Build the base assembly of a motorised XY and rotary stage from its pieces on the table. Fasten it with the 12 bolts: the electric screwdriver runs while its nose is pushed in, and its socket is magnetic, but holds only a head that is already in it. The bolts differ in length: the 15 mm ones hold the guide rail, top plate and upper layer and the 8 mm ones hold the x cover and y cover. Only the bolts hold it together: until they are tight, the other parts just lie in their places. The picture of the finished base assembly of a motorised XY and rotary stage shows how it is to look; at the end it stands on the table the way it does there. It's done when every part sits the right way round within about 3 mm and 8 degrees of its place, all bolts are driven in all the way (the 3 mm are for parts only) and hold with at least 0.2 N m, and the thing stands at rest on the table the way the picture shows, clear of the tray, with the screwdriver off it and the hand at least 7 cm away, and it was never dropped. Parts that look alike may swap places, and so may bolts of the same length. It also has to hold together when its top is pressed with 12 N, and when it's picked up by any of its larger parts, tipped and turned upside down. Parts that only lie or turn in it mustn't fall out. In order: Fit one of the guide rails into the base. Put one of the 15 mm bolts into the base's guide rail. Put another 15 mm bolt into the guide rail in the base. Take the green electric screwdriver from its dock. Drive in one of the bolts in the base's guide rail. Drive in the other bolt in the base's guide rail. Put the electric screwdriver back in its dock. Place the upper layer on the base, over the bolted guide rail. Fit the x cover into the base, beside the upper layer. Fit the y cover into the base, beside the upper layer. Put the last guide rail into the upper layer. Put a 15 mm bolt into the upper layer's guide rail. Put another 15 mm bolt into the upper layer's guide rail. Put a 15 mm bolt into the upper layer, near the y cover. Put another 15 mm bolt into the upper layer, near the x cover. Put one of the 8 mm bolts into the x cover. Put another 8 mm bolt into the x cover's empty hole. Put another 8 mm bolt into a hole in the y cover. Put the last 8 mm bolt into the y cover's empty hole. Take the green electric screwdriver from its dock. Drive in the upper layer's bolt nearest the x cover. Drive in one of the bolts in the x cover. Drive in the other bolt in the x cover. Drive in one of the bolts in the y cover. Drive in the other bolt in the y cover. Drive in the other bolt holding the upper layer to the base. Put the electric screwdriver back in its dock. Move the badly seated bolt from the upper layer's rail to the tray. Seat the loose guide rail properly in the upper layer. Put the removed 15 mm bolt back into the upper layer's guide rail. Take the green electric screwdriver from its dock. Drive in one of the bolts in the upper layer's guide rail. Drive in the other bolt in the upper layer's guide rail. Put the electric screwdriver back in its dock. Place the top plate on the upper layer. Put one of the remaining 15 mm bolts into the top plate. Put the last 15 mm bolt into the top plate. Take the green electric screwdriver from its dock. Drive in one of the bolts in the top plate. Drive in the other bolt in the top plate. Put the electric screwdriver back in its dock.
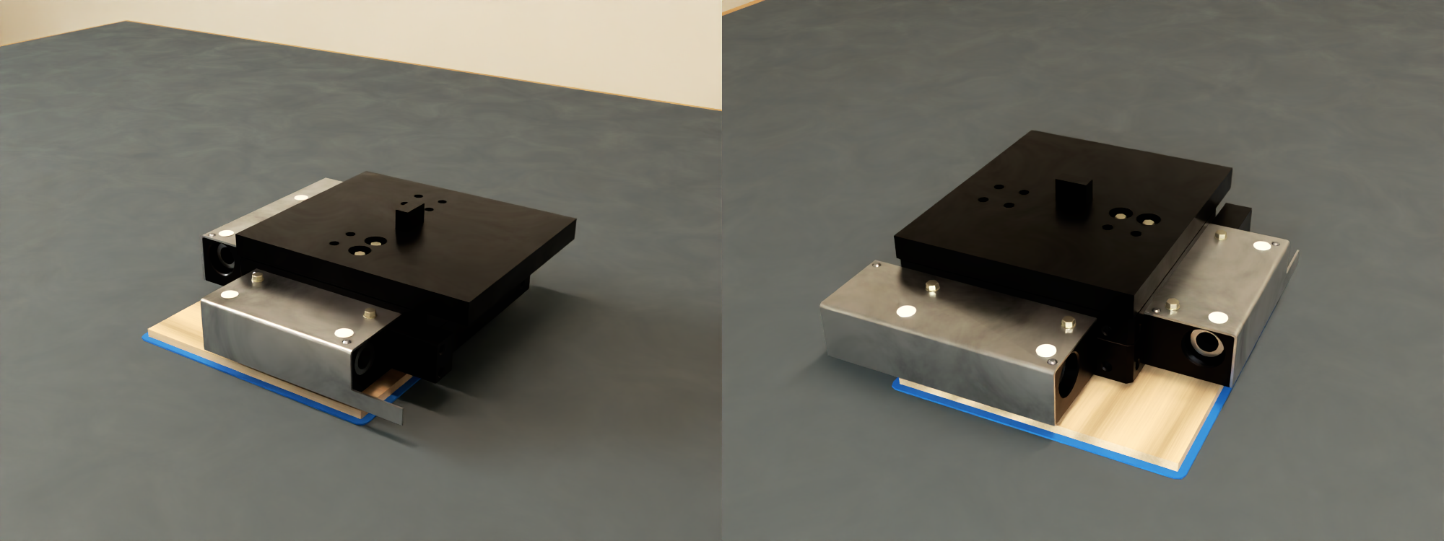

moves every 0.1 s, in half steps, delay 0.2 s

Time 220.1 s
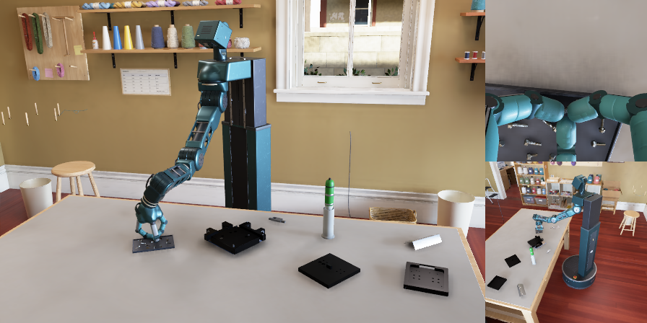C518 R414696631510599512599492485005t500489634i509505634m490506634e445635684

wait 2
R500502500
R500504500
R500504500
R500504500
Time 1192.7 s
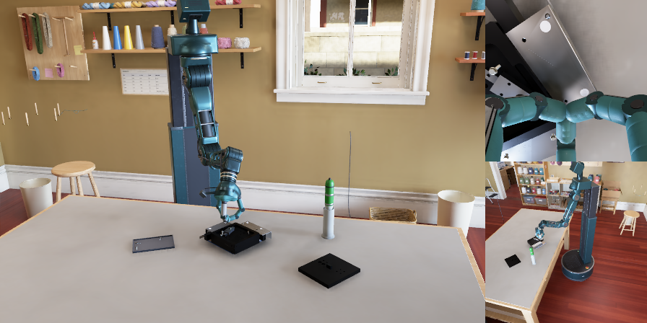C518 R483683639501600500530500595000t500492636i507504636m494503636e463639715

hold
hold
hold
hold
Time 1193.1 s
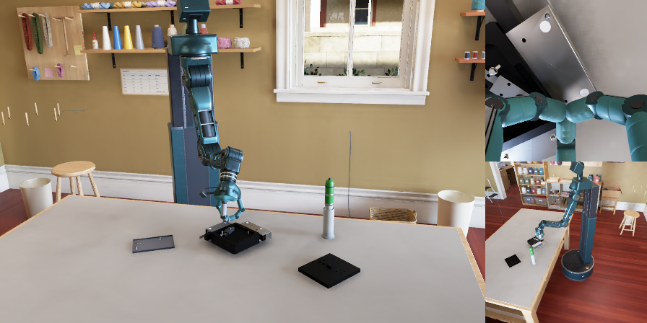C518 R483683639501600500530500595000t500492636i507504636m494503636e463639715

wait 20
R500502500
R500504500
R500506500
R500506500
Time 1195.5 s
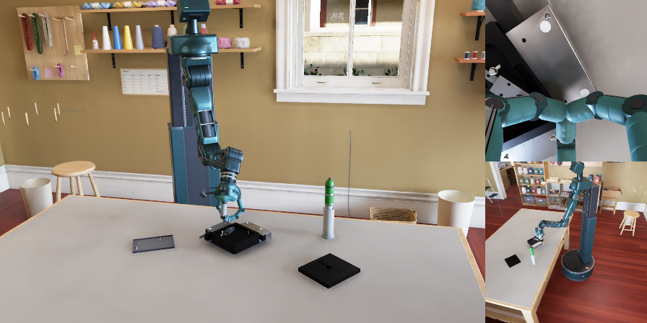C518 R483683639501600500530500595000t500492636i507504636m494503636e463639715

R500506500
hold
R500500500
hold
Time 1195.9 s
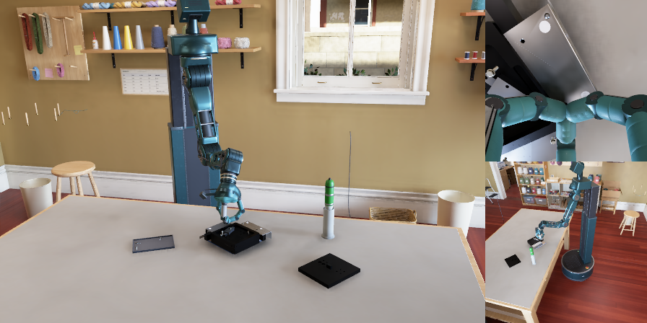C518 R483684639501600500530500595000t500492636i507504636m494503636e463640715

hold
hold
R501502498
hold
R500502500
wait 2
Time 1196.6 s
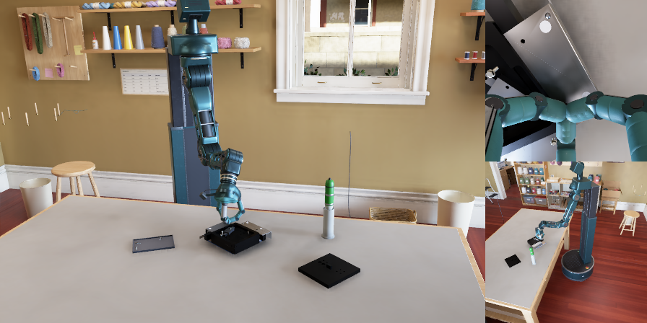C518 R483684639501600500530500595000t500492636i507504636m494503636e463639715

hold
hold
R500502500
R500506500
R500508500
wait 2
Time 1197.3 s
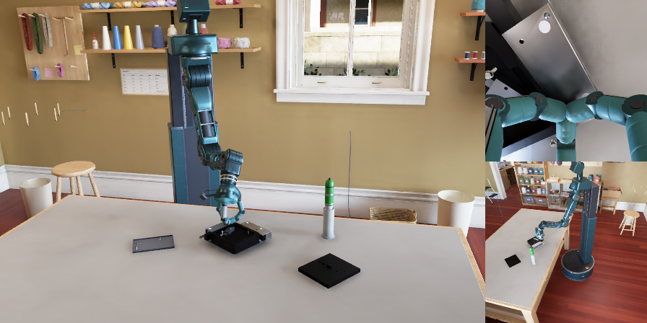C518 R483685639501600500530499595000t500492636i507504636m494503636e463640715

hold
hold
hold
hold
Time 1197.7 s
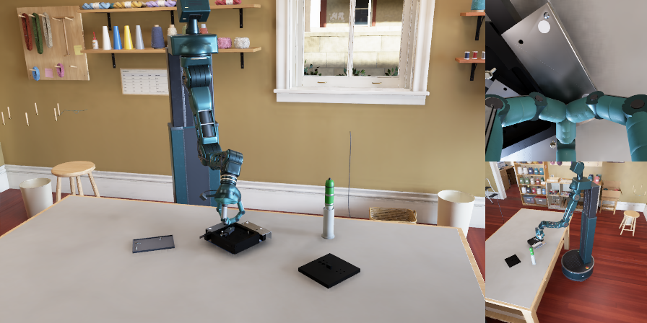C518 R483685639501600500530500595000t500492636i507504635m494503636e463640715

R500504500
hold
hold
hold
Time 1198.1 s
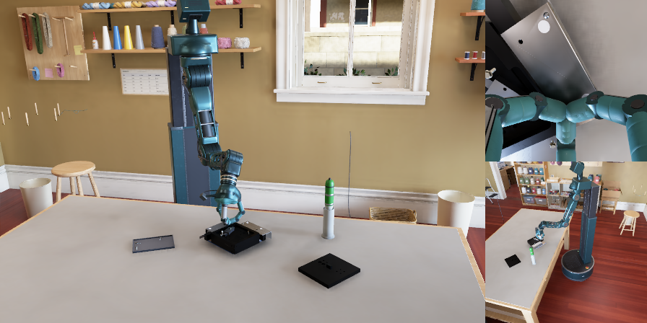C518 R483685639501600500530500595000t500492636i507504635m494503636e463640715

hold
hold
hold
hold
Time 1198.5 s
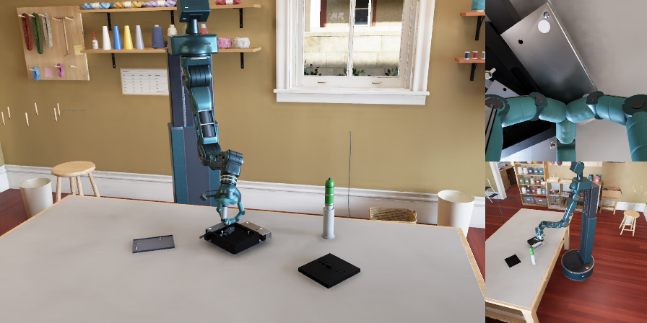C518 R483686639501600500530500595000t500492636i507504635m494503636e463640715

R501498498
R500494500
R501494498
hold
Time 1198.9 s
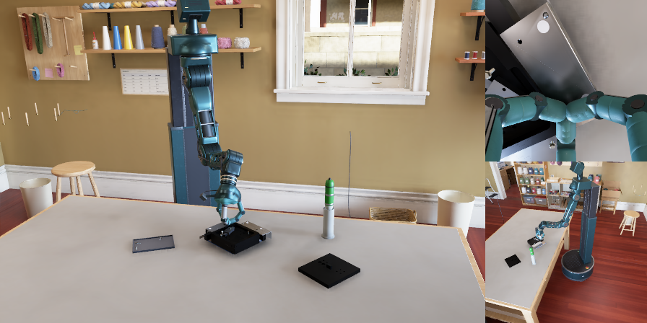C518 R483685639501600500530499595000t500492636i507504635m494503636e463640715

hold
hold
hold
hold
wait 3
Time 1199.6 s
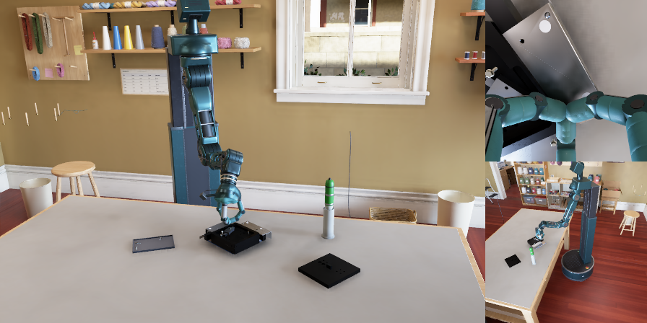C518 R483685639501600500530500595000t500492636i507504636m494503636e463640715

hold
R502502501
R502506501
hold
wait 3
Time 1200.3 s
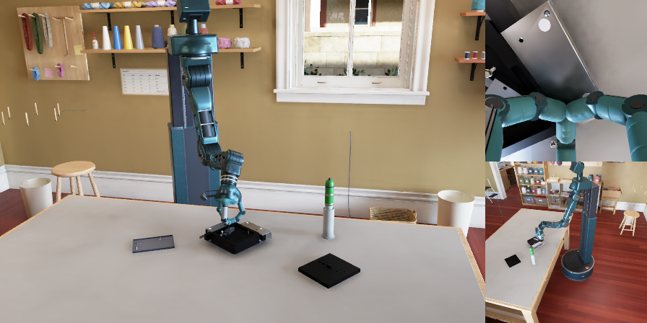C518 R483686639501600500530500595000t500492636i507504636m494503636e463640715

hold
hold
hold
hold
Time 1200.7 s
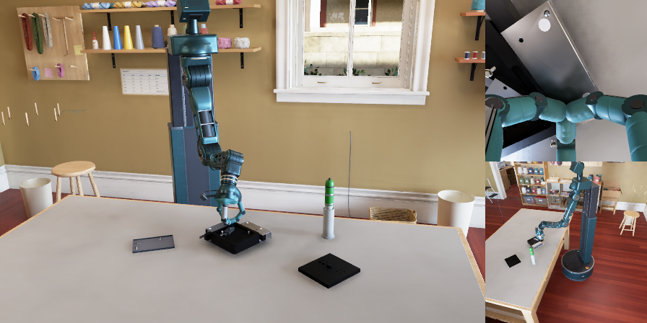C518 R483685639501600500530500595000t500492636i507504635m494503636e463640715

hold
hold
hold
hold
